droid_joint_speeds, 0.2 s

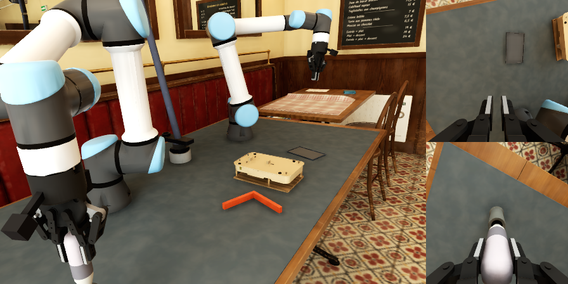R joints -51 5 108 113 90 12, 475 -722 954, -1 1 -100, -89 -45 1, 33. L joints -45 -14 103 78 80 -63, 428 539 1092, -1 -26 -97, -28 -93 25, 11. Camera 913 -887 1257, -59 74 -32, 79 61 -6

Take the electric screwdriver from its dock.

[0.00, -0.14, -0.35, -0.50, 0.00, 0.00, 0.73, 0.00, 0.00, 0.00, 0.00, 0.00, 0.00, 0.87]
